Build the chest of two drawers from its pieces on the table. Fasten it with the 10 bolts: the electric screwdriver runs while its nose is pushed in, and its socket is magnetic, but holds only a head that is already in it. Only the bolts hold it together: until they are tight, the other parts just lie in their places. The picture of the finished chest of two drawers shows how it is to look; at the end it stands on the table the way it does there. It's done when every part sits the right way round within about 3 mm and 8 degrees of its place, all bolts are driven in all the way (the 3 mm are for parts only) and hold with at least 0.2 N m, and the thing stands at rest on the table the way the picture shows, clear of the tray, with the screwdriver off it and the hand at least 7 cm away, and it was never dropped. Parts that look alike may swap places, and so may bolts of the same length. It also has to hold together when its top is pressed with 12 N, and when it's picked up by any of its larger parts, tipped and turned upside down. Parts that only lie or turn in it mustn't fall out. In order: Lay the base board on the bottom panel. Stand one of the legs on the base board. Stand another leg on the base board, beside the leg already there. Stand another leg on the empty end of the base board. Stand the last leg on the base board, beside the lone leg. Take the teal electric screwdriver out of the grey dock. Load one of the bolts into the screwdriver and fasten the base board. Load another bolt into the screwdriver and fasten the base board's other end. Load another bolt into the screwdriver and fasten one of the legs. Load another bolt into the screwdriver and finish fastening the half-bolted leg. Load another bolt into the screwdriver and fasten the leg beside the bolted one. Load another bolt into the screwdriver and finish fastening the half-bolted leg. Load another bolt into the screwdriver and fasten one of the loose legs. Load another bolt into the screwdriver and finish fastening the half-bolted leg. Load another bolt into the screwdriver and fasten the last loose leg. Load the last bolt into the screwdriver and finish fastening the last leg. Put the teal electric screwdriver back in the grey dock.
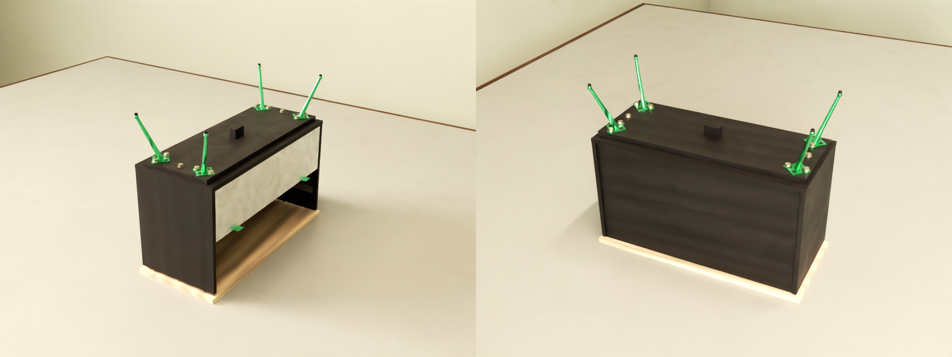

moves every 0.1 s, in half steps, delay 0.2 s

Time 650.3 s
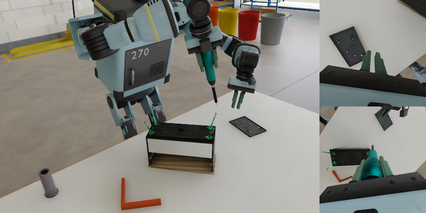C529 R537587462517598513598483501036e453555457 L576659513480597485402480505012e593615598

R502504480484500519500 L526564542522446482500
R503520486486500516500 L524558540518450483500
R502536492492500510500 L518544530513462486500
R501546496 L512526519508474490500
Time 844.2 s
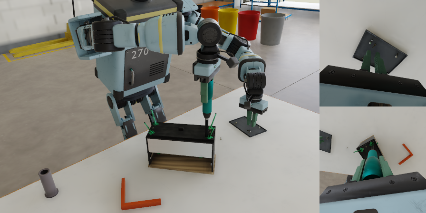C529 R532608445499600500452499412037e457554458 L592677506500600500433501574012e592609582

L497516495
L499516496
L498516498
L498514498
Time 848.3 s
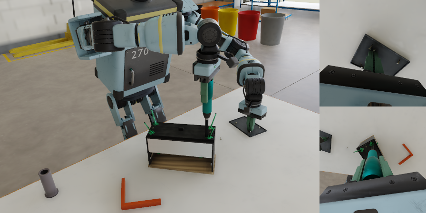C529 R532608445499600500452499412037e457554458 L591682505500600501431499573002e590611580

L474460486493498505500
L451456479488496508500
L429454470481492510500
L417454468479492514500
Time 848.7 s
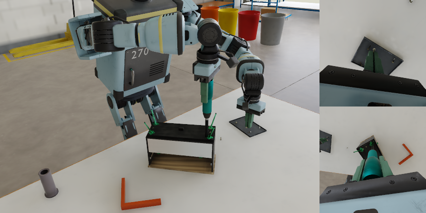C529 R532608445499600500452499412037e457554458 L585674502496600495430501572002e591609581

L413454467478492516500
L413454465478492516500
L411454465476492515500
L411454465478492516500
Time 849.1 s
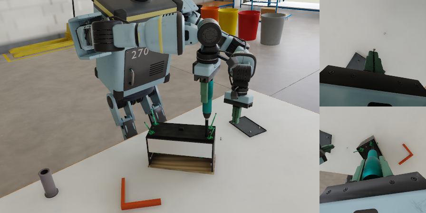C529 R532608445499600500452499412037e457554458 L567663495487597478426505567002e591611582

L411452465478492518500
L412452463478492518500
L410456462478492518500
L410456462478492518500
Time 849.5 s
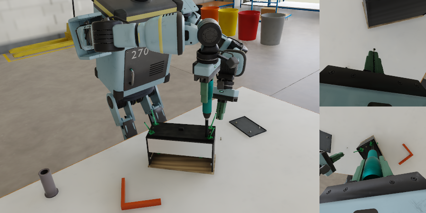C529 R532608445499600500452499412037e457554458 L547653488478589461421506561002e587615580

L409456464478492518500
L409454466478492518500
L409450464478494518500
L413450465480494518500
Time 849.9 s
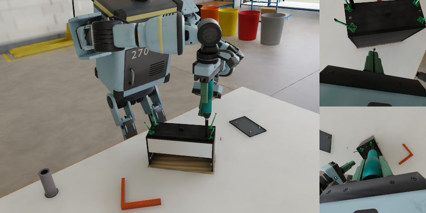C529 R532608445499600500452499412037e457554458 L527643480469578446416505555002e581620575

L415452467480494518500
L419464466480494516500
L426478464484496515500
L439500460489498512500
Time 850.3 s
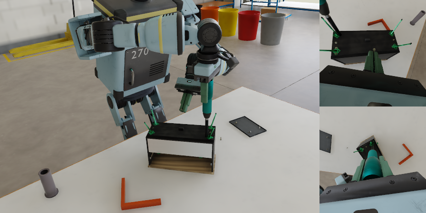C529 R532608445499600500452499412037e457554458 L509633473463565433414502550002e571625568

L454526457492498507500
L470542459
L481544463
L489538475
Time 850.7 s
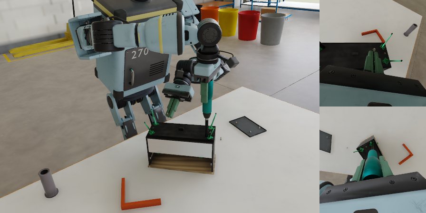C529 R532608445499600500452499412037e457554458 L498637464460558429413500549002e561629563

L497530487
L499520494
L500512498
L500508500
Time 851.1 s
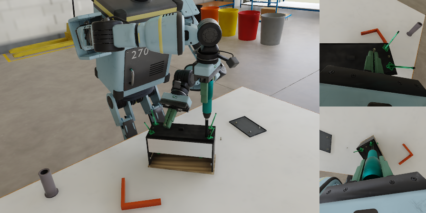C529 R532608445499600500452499412037e457554458 L496643460460558429413500549002e558630562

hold
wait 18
R500510498
R500494500
R500472502
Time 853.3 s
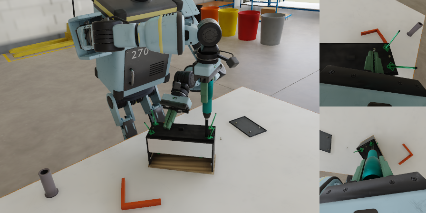C529 R532608445499600500452499412037e457554459 L496643460460557429413500549002e558631562

R498450500
R498426498
R500422500 L500496502
R500426500 L501484504
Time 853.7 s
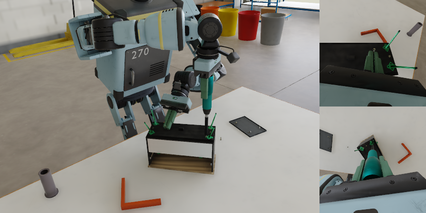C529 R531600445498600500452499412037e457549460 L496643460460558429413500549002e558631562

R500444500 L504468511
R500462502 L512462521
R499476504502500498500 L520460529
R501482506503500497500 L529462537502502498500
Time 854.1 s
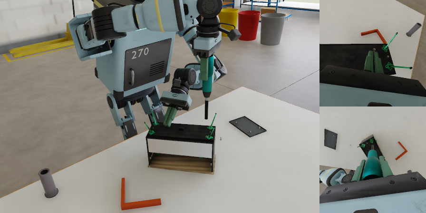C529 R531586445498600500452499412037e459544462 L497639462460558429413500549002e560629562

R501492515506500491500 L543472540505506497500
R501496523511500486500 L559484539505510495500
R500500529514500483500 L576492535508514493500
R501502533517500479500 L587498533510518492500
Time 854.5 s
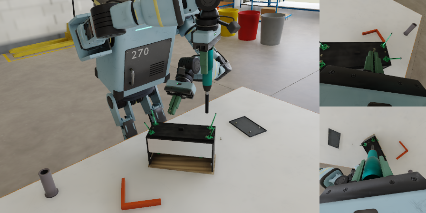C529 R532583448503600504452505412037e455544461 L505631470460560431414501551002e570626567

R503504535517500479500 L591500534510518492500
R501506535517500479500 L590502538510518492500
R499506535517500479500 L590500540510520492500
R499504535517500479500e457520483 L592502538510520492500
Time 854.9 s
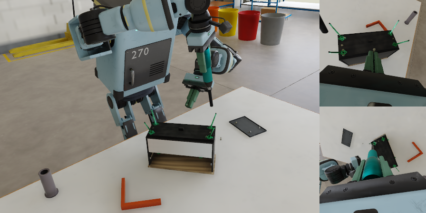C529 R532584455518597515454522414037e446548456 L524631477455567441421502562002e583618576

R498508536517500479500 L594502539509520494500
R500512537515500479500 L596502539509520494500
R500512537515500479500 L588498537509518494500
R502514537517498479500 L577498533507516495500
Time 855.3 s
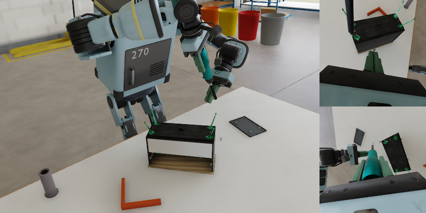C529 R532586463533590527459539418037e437553452 L544631486451573453432502573002e592611584

R505516536516498481500 L559500523505512495500
R509522535514500484500 L538502512505508497500
R514524530508500490500 L517502506
R515526524504500493500
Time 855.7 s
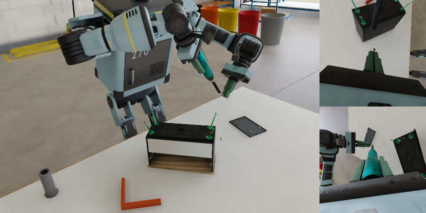C529 R533589471546581537466554423037e432561450 L559630492449577461440500580002e595607588

R515520517
R510512510
R505504505 L500500500
hold
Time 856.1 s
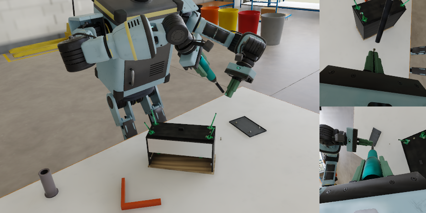C529 R536594475549578539469557424037e433563450 L560631492449577462440500580002e595606588

hold
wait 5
R500498500502500498500
hold
hold
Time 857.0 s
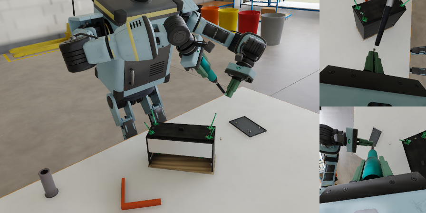C529 R536595476550578539469558425037e433564450 L560631492449577462440500580002e595606588

R500498502500500500500
hold
hold
hold
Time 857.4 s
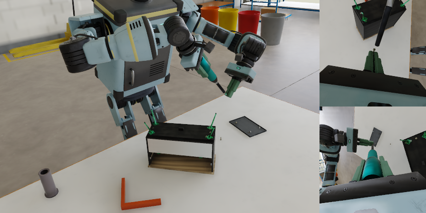C529 R537595476549578539469558425037e433564450 L560631492449577462440500580002e595606588

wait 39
R502506498
R507514497
R508514500
R508506502
R503502503495494495500
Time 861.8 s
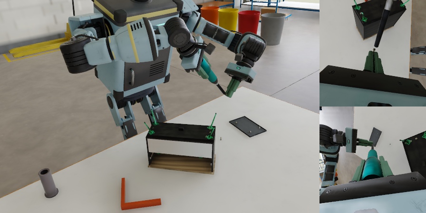C529 R537597476549578539469558425037e434565450 L560631492449577462440500580002e595607588

R500502502490484492500
R500504500486476489500
R500504498483472486500
R502502498483472486500
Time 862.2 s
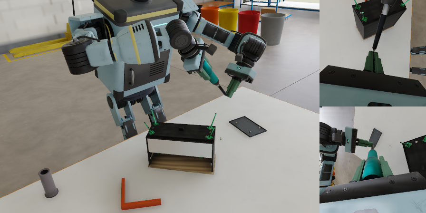C529 R538598476550578539477555420037e435566450 L560631493449578463440500580002e595606588

R502500498483472486500
R502498500481472486500e502500500
R502498502481472484500
R499498504481470484500
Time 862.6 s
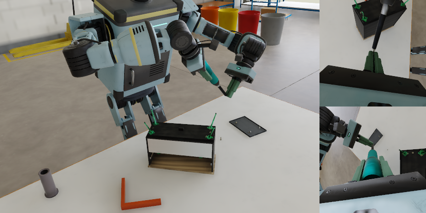C529 R538598475549578539501545411037e435567450 L560631492449578463440500580002e595606588

R497502503479466481500
R498504502476460480500
R500504498472456478500
R502502498470454477500
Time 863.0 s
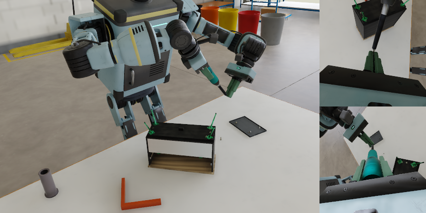C529 R538598476550577539528528408037e435569450 L560631493449578463440500580002e595606588

R504502499470454477500
R504500501470454477500
R502500500471454475500
R500502500471454475500e500506500
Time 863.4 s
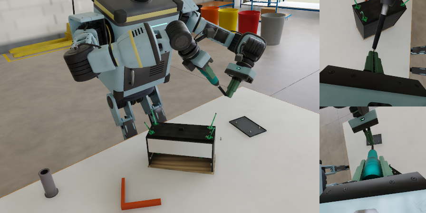C529 R538598475550578538561501420037e436572450 L560631492449578463440500580001e595606588

R500502500471454475500
R502500500470452477500
R502500500468450477500
R502500500469450475500
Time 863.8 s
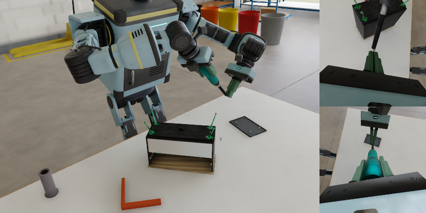C529 R538598475551577538581472449037e436573450 L560631492449578463440500580002e595606588

R502500500471452475500
R502500502479466483500
hold
hold
